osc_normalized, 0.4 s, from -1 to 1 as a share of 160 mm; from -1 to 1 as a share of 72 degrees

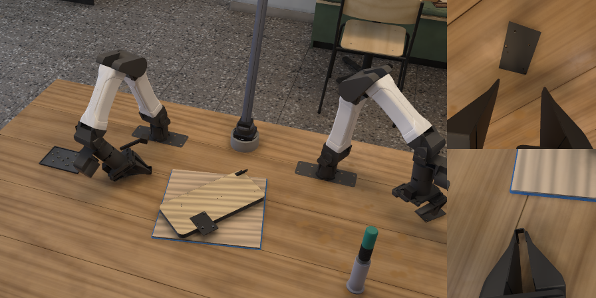R 259 -254 23, -30 51 -81, 87 50 0, 13. L 168 611 61, 0 12 -99, 67 73 9, 63. Camera 1355 363 1150, -73 -24 -64, -32 95 1

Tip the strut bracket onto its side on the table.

[0.000, 0.000, 0.000, 0.000, 0.000, 0.000, 0.92, -0.154, 0.061, -0.138, -0.037, 0.044, -0.065, -0.67]
